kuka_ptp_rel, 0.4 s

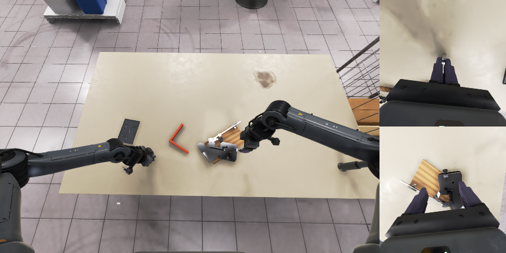R joints 69 50 -98 101 -68 -18 59, 420 -268 148, 0 0 -100, -98 18 0, 75. L joints 59 47 -114 98 -29 -25 79, 375 208 26, 17 -19 -97, 75 66 0, 8. Torso joints 548. Base. Head 0 69. Camera 216 0 895, 36 0 -93, 0 -100 0

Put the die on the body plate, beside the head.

R: PTP_REL {A1 -0.75, A2 0.55, A3 1.12, A4 0.28, A5 1.91, A6 3.17, A7 -2.45}
R: GRIP(71.1)
L: PTP_REL {A1 3.30, A2 2.77, A3 0.72, A4 5.66, A5 -4.06, A6 -1.12, A7 2.46}
L: GRIP(5.4)
SET_torso({t1 -1.6})
